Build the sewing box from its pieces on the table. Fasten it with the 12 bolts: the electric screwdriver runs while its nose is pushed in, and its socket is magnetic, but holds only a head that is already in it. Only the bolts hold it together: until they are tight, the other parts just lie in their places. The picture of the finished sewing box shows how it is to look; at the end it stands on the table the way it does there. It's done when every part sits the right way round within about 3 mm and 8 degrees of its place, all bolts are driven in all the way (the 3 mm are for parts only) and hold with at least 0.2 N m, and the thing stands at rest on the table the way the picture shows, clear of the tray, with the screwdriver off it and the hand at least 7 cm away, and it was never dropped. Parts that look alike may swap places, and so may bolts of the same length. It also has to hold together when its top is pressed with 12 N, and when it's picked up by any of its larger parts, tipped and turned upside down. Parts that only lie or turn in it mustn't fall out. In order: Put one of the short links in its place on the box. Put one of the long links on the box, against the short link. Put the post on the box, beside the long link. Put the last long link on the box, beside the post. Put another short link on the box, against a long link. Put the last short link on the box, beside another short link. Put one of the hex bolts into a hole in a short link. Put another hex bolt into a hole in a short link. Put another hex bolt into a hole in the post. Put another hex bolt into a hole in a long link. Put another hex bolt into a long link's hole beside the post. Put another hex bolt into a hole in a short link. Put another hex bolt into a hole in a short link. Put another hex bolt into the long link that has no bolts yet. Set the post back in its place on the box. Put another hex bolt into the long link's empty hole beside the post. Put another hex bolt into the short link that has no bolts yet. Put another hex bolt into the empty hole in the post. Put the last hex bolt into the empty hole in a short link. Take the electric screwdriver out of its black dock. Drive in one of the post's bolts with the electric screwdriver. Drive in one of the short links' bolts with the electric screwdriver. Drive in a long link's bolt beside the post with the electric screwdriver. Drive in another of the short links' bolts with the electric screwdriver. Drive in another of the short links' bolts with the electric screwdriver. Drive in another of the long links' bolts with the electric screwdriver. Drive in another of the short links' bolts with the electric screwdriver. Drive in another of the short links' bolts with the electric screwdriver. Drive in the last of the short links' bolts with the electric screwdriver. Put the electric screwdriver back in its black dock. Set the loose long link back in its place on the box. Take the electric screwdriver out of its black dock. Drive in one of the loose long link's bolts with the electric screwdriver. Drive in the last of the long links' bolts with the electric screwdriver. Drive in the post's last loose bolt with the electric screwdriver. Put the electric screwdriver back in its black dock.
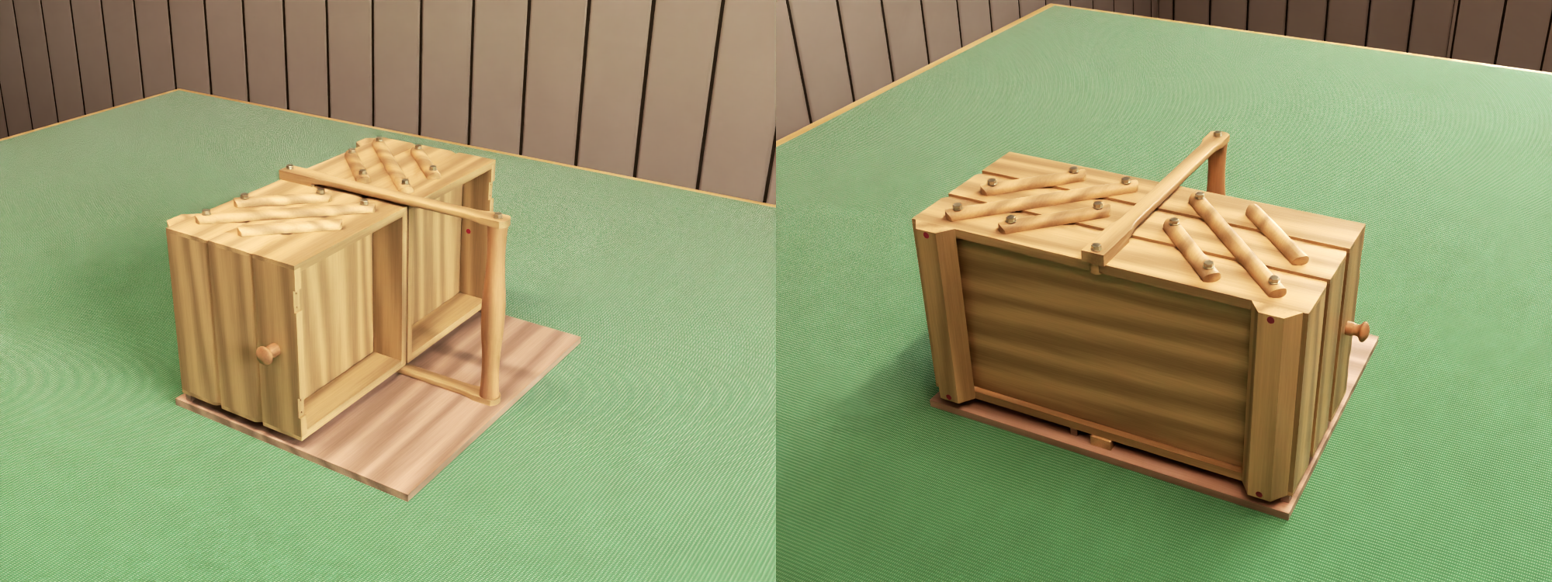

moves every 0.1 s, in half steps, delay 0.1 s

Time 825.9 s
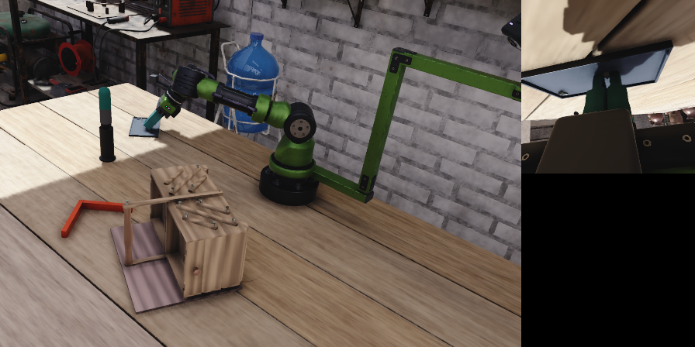C529 R423673624438579495507500400006e465605552

hold
hold
hold
hold
hold
R500500500500500500515
R500498500500500500506
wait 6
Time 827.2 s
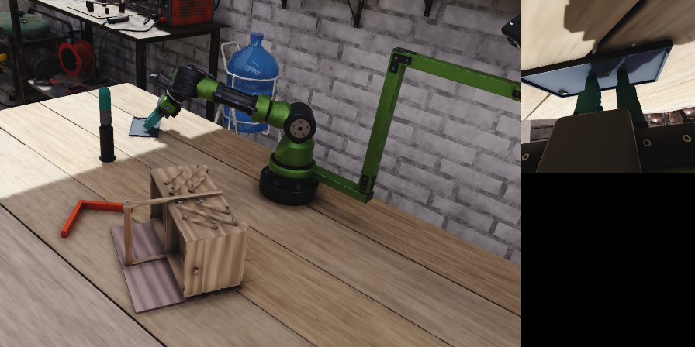C529 R423672624438579495507500400021e465604552

hold
hold
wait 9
R500496500499500503517
R501484502499498504500
R503476503497496509500
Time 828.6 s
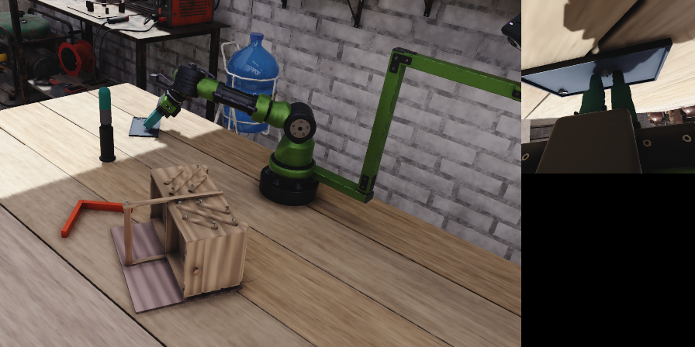C529 R423672624437578495507499400012e465604552

R508480500493494519500
R510486499492494530500
R513488500494494533500
R513490502496494533500e507498536
R511494501499496530500e499516523
